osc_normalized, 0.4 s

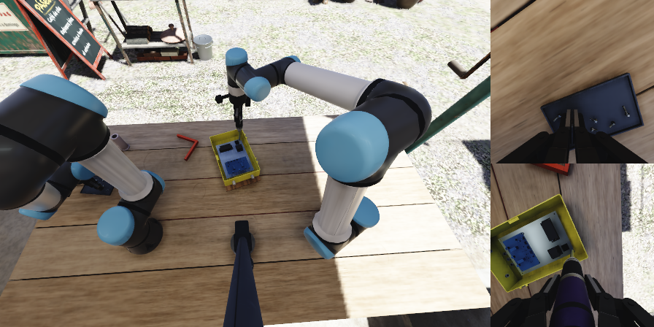R 523 -12 210, 0 0 -100, 99 -15 0, 44. L 287 667 40, -2 1 -100, 50 86 0, 2. Camera -94 -4 847, 50 -3 -87, -6 -100 0

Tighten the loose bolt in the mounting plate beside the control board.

[-0.006, 0.003, 0.202, 0.000, 0.000, 0.000, 0.19, 0.000, 0.000, 0.000, 0.000, 0.000, 0.000, 1.00]
